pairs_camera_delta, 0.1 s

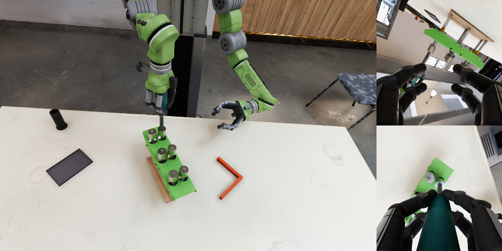R -91 -64 767, -8 67 74, 47 -63 62, 6, tips 19 -10 145, 18 12 145, -18 12 145, -18 -11 145. L 128 -27 936, -88 32 -36, 38 92 -11, 42, tips 18 29 147, 18 -29 147, -18 -29 146, -18 29 147. Base. Camera 1591, 7 -66 -75

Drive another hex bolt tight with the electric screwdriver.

R: position x=-1 y=+5 z=+6 rotation rx=+0.2 ry=+0.1 rz=+0.0 grip=-6 thumb thumb_x=-2 thumb_y=+20 thumb_z=-11 index index_x=+8 index_y=-27 index_z=-16 middle middle_x=+8 middle_y=-26 middle_z=-14 ring ring_x=+8 ring_y=+26 ring_z=-15 | L: position x=+0 y=+1 z=+0 grip=-1 thumb thumb_x=+0 thumb_y=-1 thumb_z=+0 index index_x=+0 index_y=+0 index_z=+0 middle middle_x=+0 middle_y=-1 middle_z=+0 ring ring_x=+0 ring_y=+1 ring_z=+0
